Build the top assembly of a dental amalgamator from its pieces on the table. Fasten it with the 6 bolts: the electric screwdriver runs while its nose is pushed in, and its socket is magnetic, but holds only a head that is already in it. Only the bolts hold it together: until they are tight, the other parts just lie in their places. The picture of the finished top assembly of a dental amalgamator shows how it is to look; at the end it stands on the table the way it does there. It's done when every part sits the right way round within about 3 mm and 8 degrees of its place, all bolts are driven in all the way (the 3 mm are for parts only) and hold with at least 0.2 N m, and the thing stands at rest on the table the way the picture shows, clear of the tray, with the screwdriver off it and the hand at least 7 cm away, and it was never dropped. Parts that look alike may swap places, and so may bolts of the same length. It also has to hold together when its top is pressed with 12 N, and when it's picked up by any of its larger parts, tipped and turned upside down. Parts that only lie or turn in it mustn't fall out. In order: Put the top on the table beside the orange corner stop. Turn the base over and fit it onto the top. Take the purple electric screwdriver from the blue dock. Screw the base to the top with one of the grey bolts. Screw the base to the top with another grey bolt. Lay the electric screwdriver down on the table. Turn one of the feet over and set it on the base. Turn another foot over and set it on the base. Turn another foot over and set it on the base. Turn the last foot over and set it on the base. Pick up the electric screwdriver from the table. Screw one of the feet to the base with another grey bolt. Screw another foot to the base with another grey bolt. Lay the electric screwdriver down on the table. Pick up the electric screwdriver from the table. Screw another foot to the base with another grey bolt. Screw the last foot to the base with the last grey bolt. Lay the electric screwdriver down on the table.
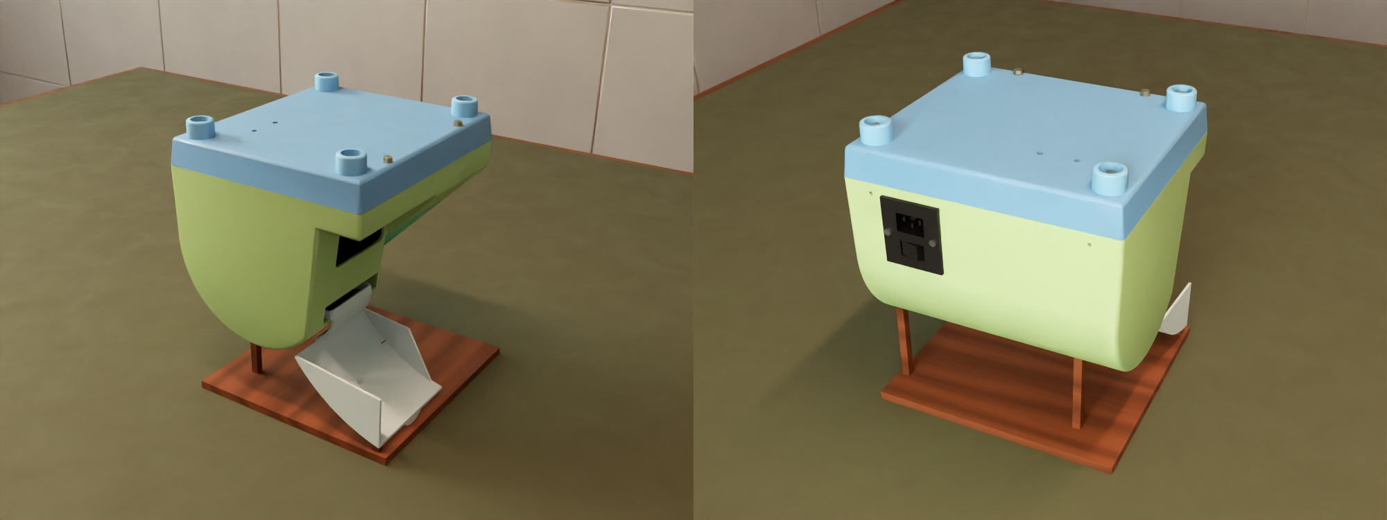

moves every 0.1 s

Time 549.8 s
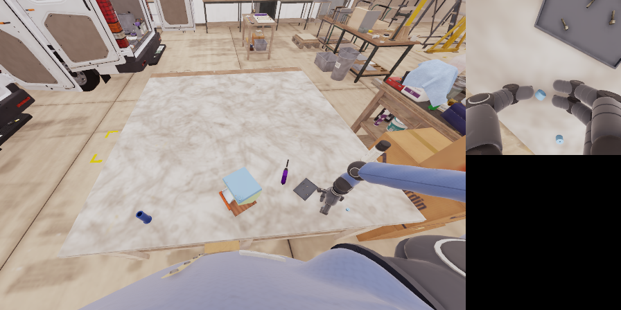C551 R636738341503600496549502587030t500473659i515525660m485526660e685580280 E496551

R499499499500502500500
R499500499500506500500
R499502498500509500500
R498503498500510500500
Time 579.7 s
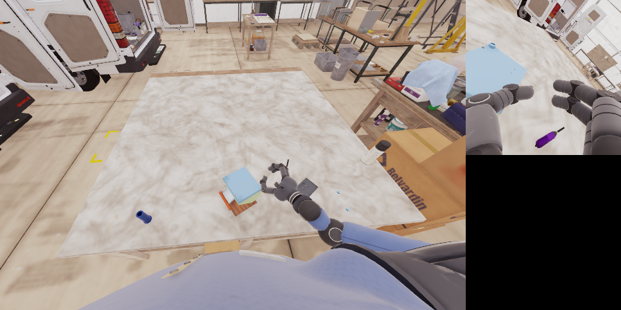C551 R543668357459536584561443555030t500473659i515525660m485526660e678616245 E496551

R538503492495495495500
R539504493495495495500
R542506495494495495500
R545508495494495495500
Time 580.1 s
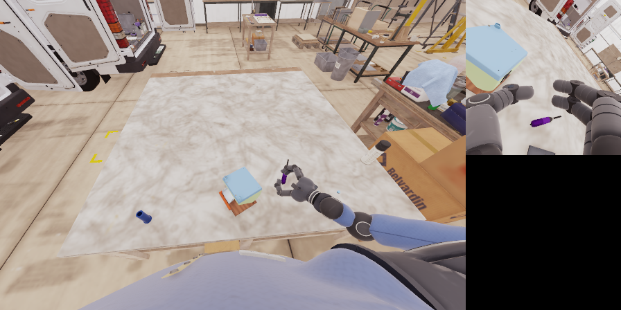C551 R560671354456545577553443563030t500473659i515525660m485526660e690584251 E496551

R548510493493495494500
R549512490492495493500
R550513490491495493500
R550514491491496494500
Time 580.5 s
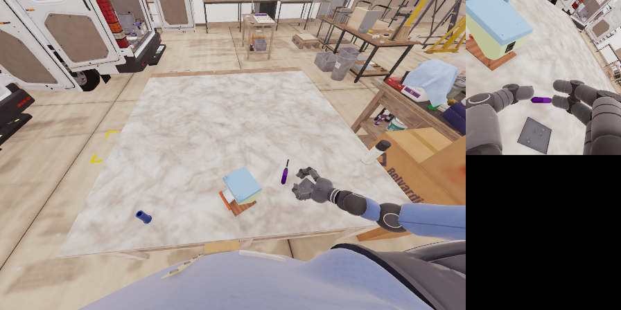C551 R581677350455558568543447573030t500473659i515525660m485526660e693553256 E496551

R550515493491496494500
R549515493491496493500
R549516492491497493500
R549517491490498493500
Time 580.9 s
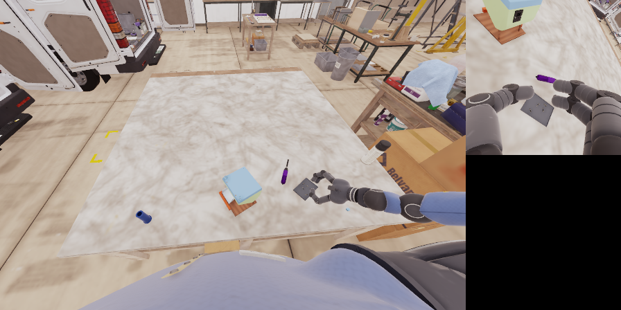C551 R603684347457569558534453581030t500473659i515525660m485526660e691535260 E496551

R549520491490498492500
R548521491490498492500
R546522492489499492500
R546523492489499492500
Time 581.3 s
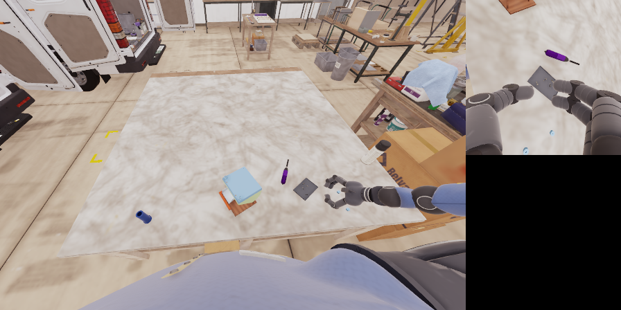C551 R624694343463581546528463588030t500473659i515525660m485526660e690528261 E496551

R545525492489500492500
R543526491489501491500
R542529492488501491500
R541532492488501491500
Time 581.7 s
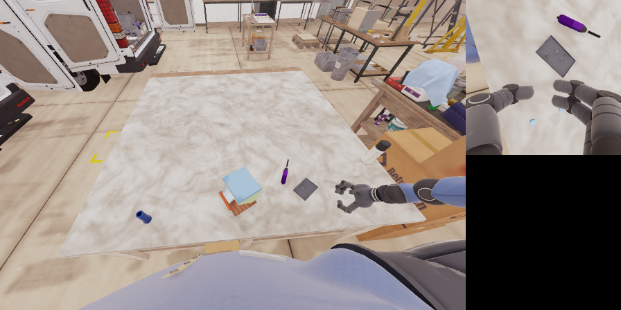C551 R643706340473591532525475594030t500473659i515525660m485526660e691532262 E496551

R540534495487502490500
R538535496487503489500
R534535496487504489500
R530536496487504489500
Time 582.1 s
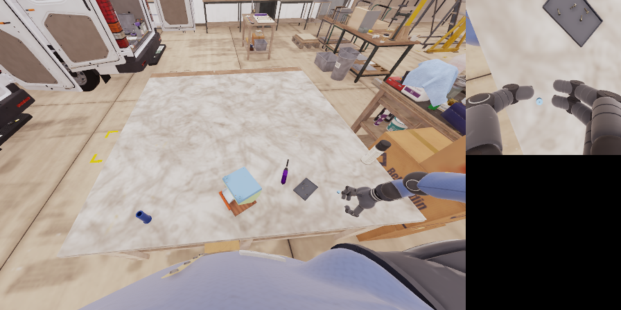C551 R661721337486598515526489596030t500473659i515525660m485526660e692551258 E496551

R524532496489503490500
R517526497491503491500
R511518499493502493500
R506512499495501495500
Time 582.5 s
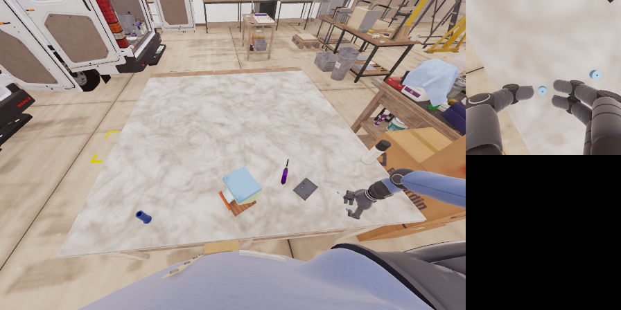C551 R670733336497600502530499596030t500473659i515525660m485526660e691574255 E496551

R502504499498501496500
hold
R499498499500500499500
hold
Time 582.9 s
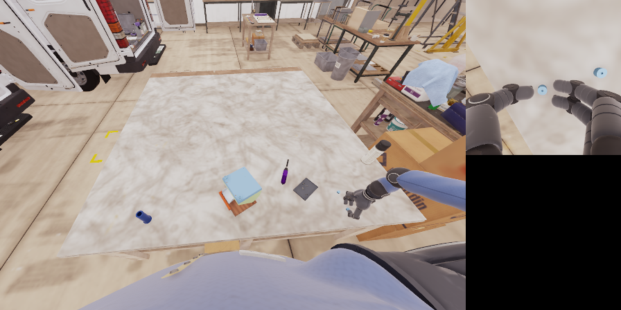C551 R671735335500600500530500595030t500473659i515525660m485526660e690577255 E496551

hold
hold
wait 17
R498500499
R498502499
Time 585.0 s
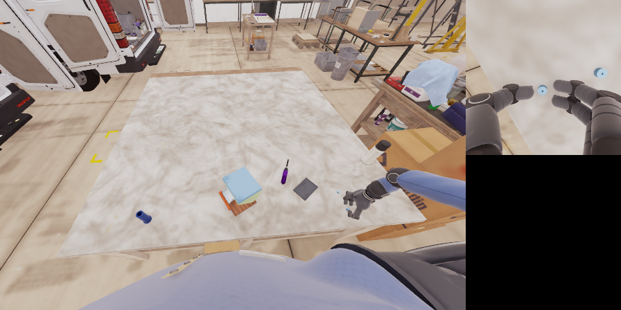C551 R671735336500600500530500595030t500473659i515525660m485526660e690578255 E496551

R498503498
R498503498
R498504498
R498504499
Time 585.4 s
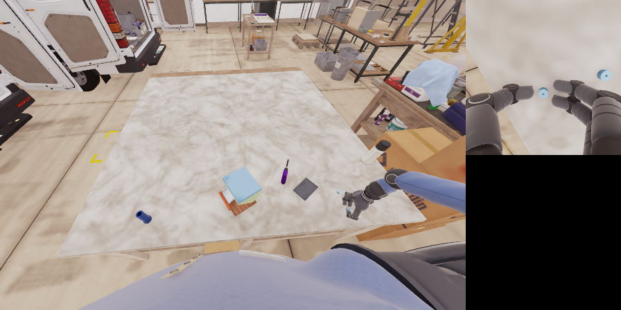C551 R670737335500600500530500595030t500473659i515525660m485526660e690580254 E496551

R499504499
R499504499
R499503498
R499503498
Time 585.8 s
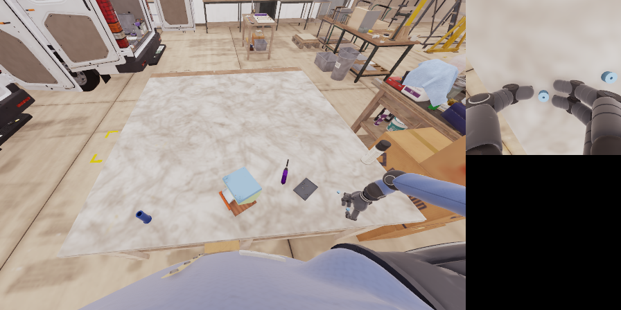C551 R670740335500600500530500595030t500473659i515525660m485526660e689582254 E496551

R499498499
hold
hold
hold
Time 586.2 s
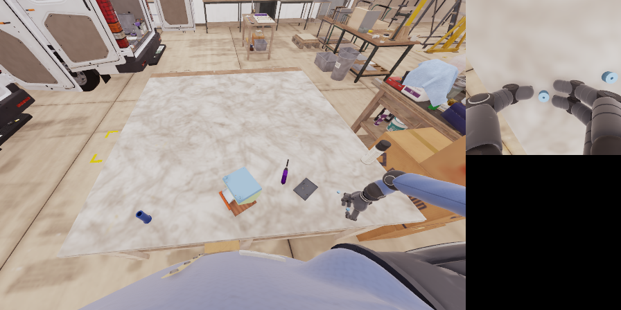C551 R670740335500600500530500595031t500472658i515525660m485526660e689582254 E496551

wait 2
Rt500501500m500499500
Rt500506500i500495500m500495500
hold
Rm500495500
Rt500503500i500495500m500495500
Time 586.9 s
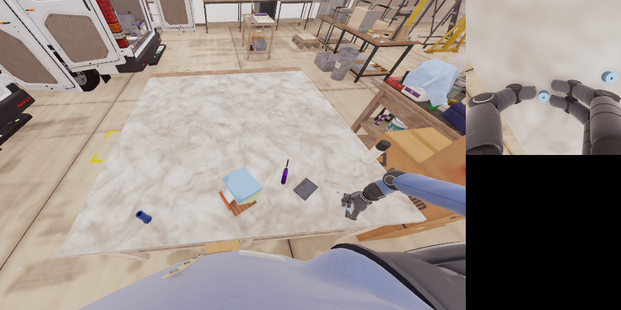C551 R670740335500600500530500595021t500478658i515521660m485521660e689582254 E496551

Ri500495500m500495500
Rt500503500m500495500
Rt500503500i500495500m500495500
Rt500504500m500499500
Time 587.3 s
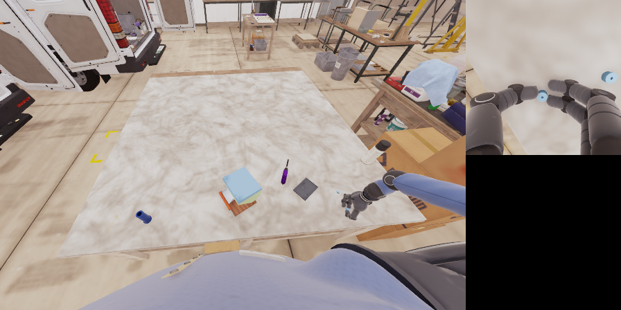C551 R670740335500600500530500595013t500480659i515516660m485516660e689582254 E496551

Rt500500499i500500499m500499499
Rt500502498i500500499m500497498
Rt500503497i500499498m500495497
Ri500498499
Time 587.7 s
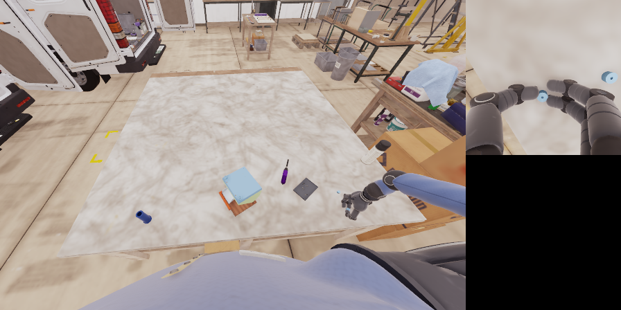C551 R670740335500600500530500595011t500481658i515514659m485516660e689582254 E496551

Rt500504498i500497499m500495498
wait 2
Ri500499500m500494498
Rt500504498
hold
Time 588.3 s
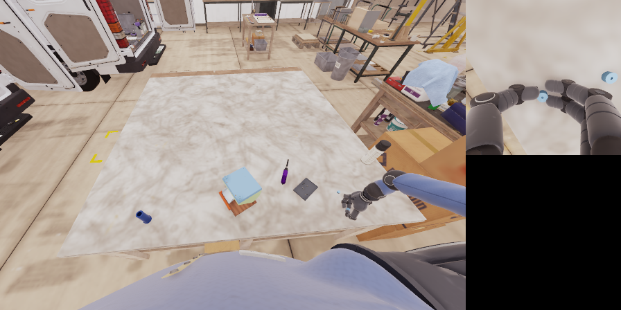C551 R670740335500600500530500595009t500482658i515511658m485515660e689582254 E496551

Rt500505498i500499500
hold
Rm500494498
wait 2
Rt500505498i500499500m500493497
hold
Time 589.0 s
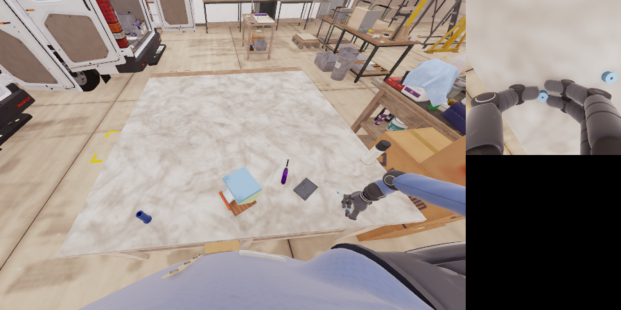C551 R670740335500600500530500595008t500482658i515510658m485516660e689582254 E496551

hold
hold
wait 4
R499496498
R499494498
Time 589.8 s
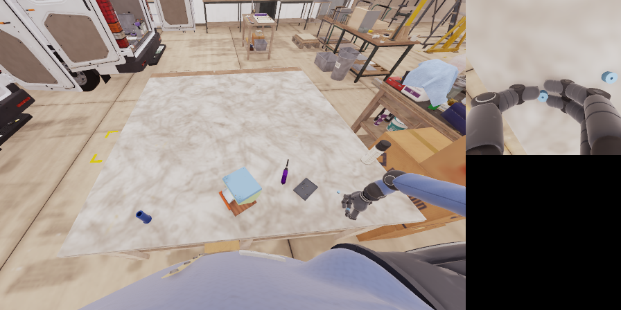C551 R670739335500600500530500595008t500483658i515509658m485516660e689582254 E496551

R499490499501500501500m500492497
R500487500502500503500
R502484501504501506500
R504484502505501509500
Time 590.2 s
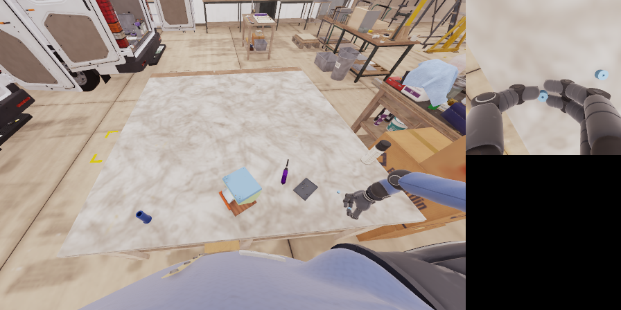C551 R670735335496600503531498595008t500482658i515509658m485515660e691574254 E496551

R505484503508502514500
R506485504511503519500
R509486505513503522500
R510489506515503524500
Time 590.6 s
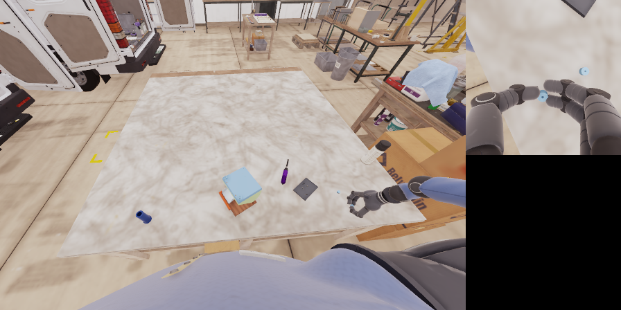C551 R672729338473595517535494593007t500483658i515509658m485515660e692558256 E496551

R510492506516503524500
R510494506517504524500
R509497505517504524500
R508499505517503524500
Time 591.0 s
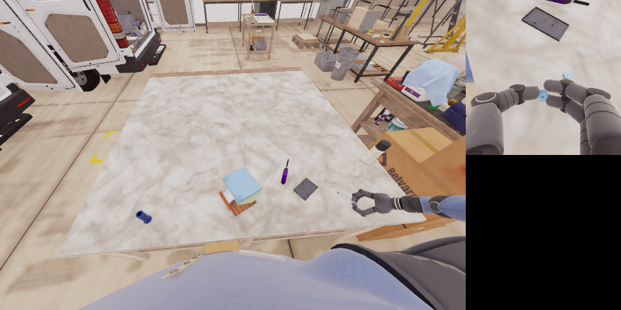C551 R676727342445574538543487589007t500483658i515509658m485515660e692563253 E496551

R507502505517503523500t500504498
R507504504517504521500
R505507504516504520500
R505508504515504518500
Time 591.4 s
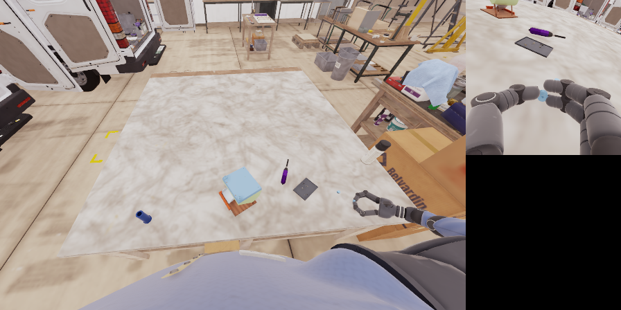C551 R678728345428545554551481584007t500483658i515509658m485515660e687591243 E496551

R503510504513503515500m500493496
R502511503510503512500
R501510502507502508500
R500510499504501504500
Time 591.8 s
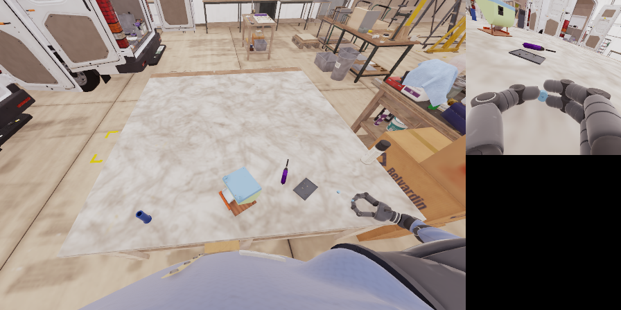C551 R680732346424523561557479579007t500483658i515509658m485515660e677616240 E496551

R500506499502501502500
R499503499
hold
hold
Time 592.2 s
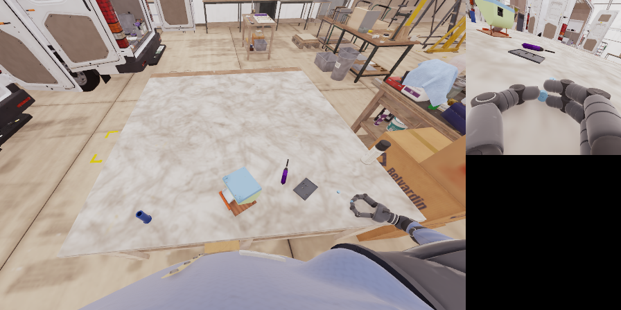C551 R680734346424521562558479578007t500483658i515509658m485515660e675620240 E496551

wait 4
R499499499
R499501500
R499503500
R499503500
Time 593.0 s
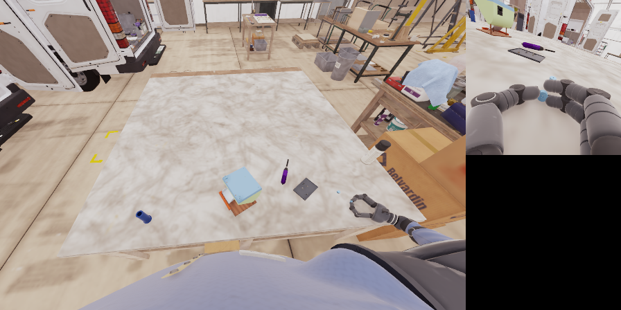C551 R680735347424521562558479578007t500482658i515509658m485515660e675621241 E496551

R499498499
hold
hold
hold
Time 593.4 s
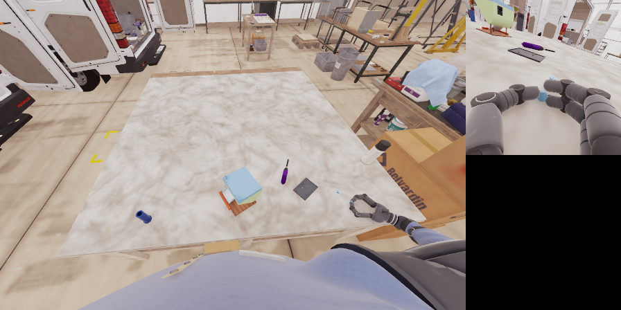C551 R681735347424521562558479578007t500482658i515509658m485515660e675621241 E496551

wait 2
Rt500504499m500494498
Rt500501499m500498499
Rt500499500i500501500m500501500
Rt500498500i500502500m500502500
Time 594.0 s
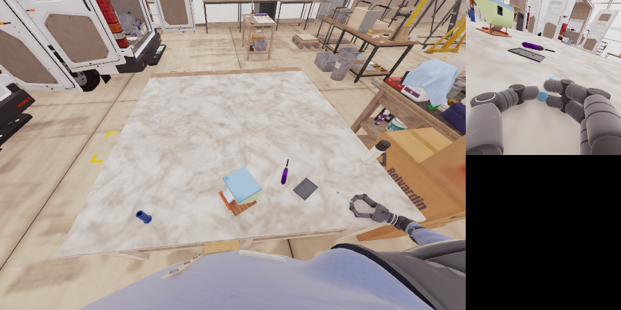C551 R681735347424521562558479578009t500481659i515509658m485515660e675621241 E496551

Rt500497499i500504500m500504500
Rt500496499i500505500m500505500
Rt500491500i500512501m500511500
Rt500492502i500512502m500511501
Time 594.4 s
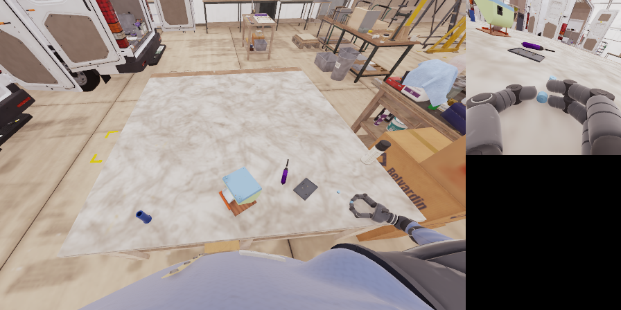C551 R681736347424521562558479578019t500476658i515516658m485521660e675621241 E496551

Rt500493502
Rm500501500
Rt500497500i500502501
hold
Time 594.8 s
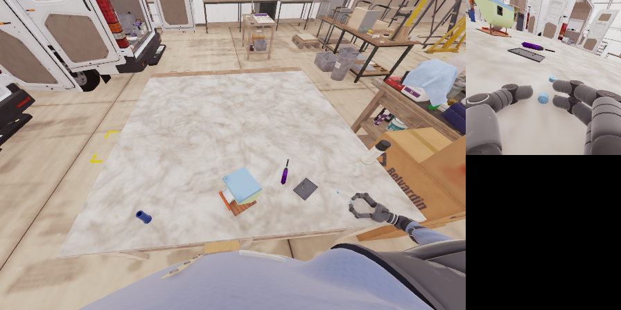C551 R681735347424521562558479579032t500471659i515524660m485527660e675621241 E496551

Rt500499499
Ri500501500m500499500
hold
hold
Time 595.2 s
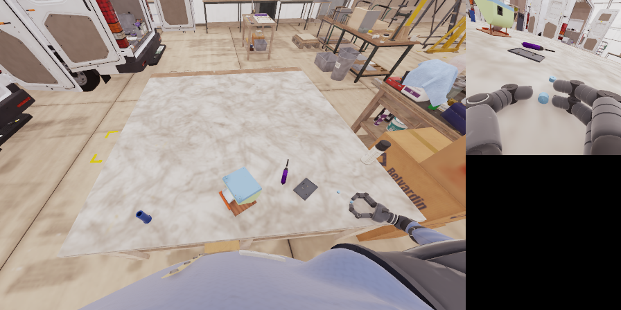C551 R681735347424521562558480579032t500471658i515525660m485526660e675621241 E496551

Rt500500501
hold
hold
hold
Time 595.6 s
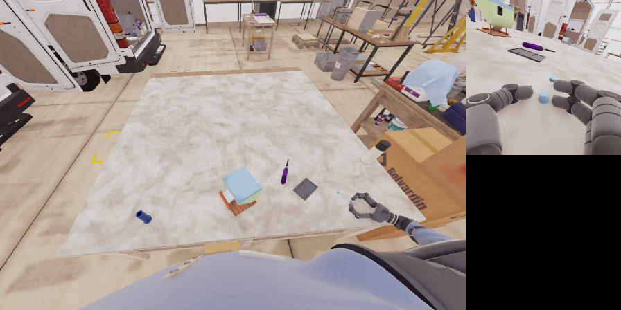C551 R681735347424521562558480579032t500471659i515526660m485526660e675621241 E496551

hold
R498497499
R498496499500500499500t500501500
R499495500498500496500
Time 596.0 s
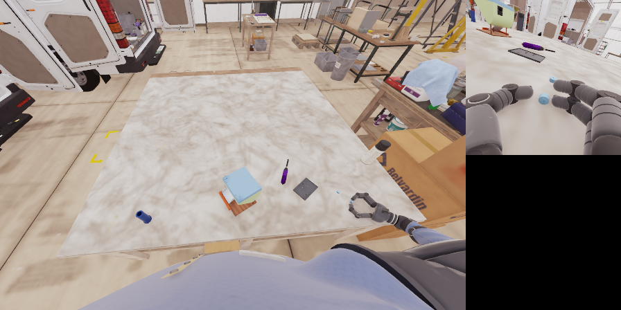C551 R680735347424521562558480579032t500471659i515526660m485526660e675620241 E496551

R499494499496500493500
R498493499493499488500t500501500
R497494500490498483500
R497494500488498480500
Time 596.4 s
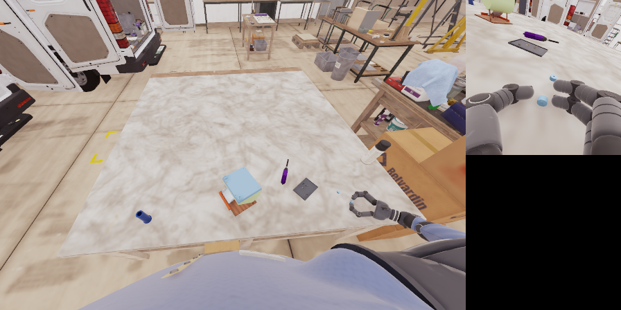C551 R680734348428539558554478581031t500473659i515526660m485526660e683603242 E496551

R497495500486498478500
R497496500486498477500
R497496500486497477500
R497497498485496477500
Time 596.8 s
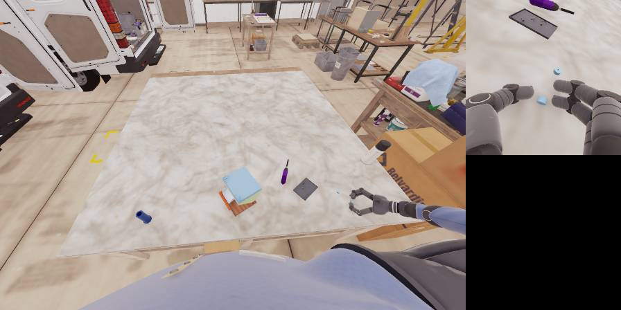C551 R679734348445570546545479587030t500473659i515526660m485526660e690577251 E496551

R498496499485496477500
R497497499485496477500
R496499500484495478500
R496500502484495478500
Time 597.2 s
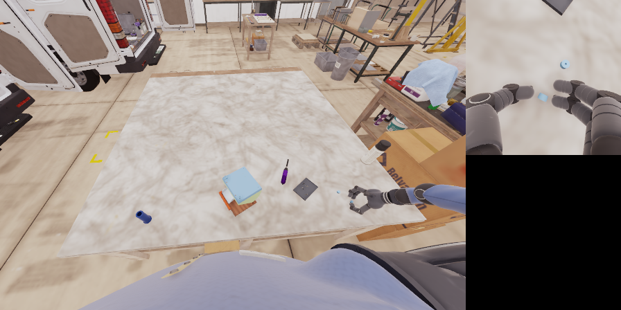C551 R679735347469592526534485593030t500473659i515526660m485526660e691568255 E496551

R496501502483496479500
R496501502484497480500
R495502503486497482500
R495502502489497486500
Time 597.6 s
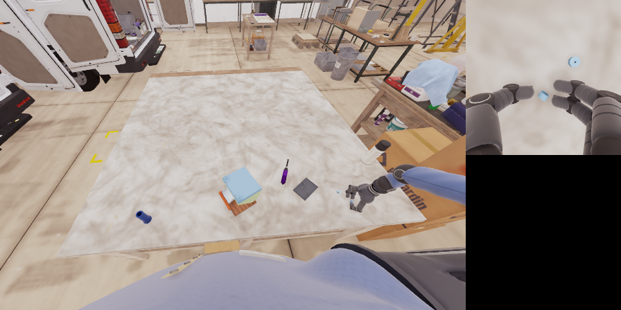C551 R679736347496600504527497596030t500473659i515526660m485526660e689579259 E496551

R496501502493498491500
R497500501496500495500
hold
hold
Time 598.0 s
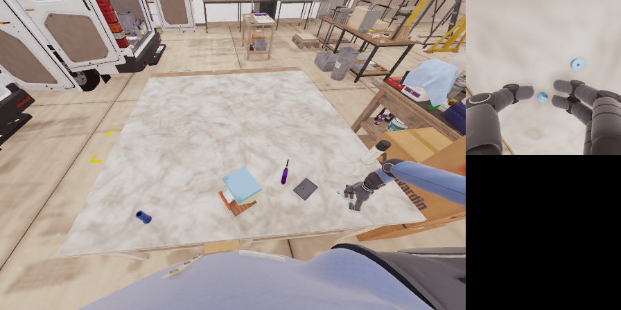C551 R679737347504600497525502597030t500473659i515526660m485526660e687586262 E496551

hold
hold
hold
hold
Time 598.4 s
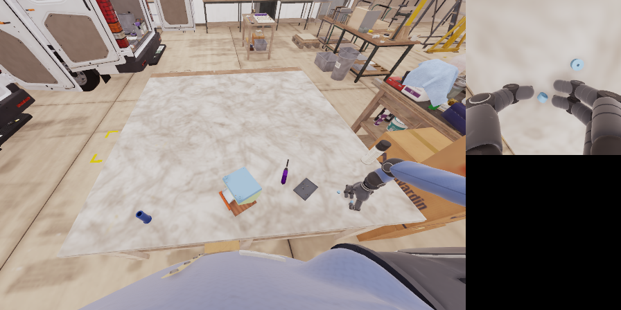C551 R679737347504600497526502597030t500473659i515526660m485526660e687586262 E496551

hold
hold
hold
hold
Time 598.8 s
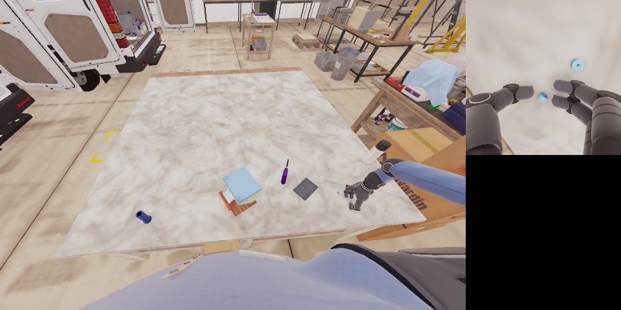C551 R679737347504600497526502597030t500473659i515526660m485526660e687586262 E496551

hold
hold
hold
hold
